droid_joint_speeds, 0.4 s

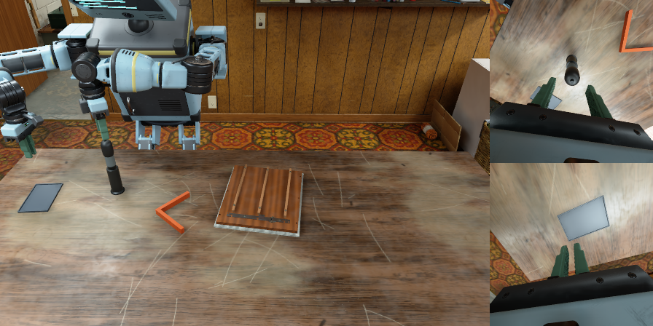R joints 114 67 -85 117 -91 92 -35, 445 -332 914, 0 0 -100, 100 -10 0, 12. L joints 124 1 -83 86 -85 98 -154, 450 -73 998, 0 0 -100, 87 50 0, 58. Torso joints 391. Base. Camera 1488 387 1587, -83 -1 -56, -1 100 0

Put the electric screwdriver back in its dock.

done
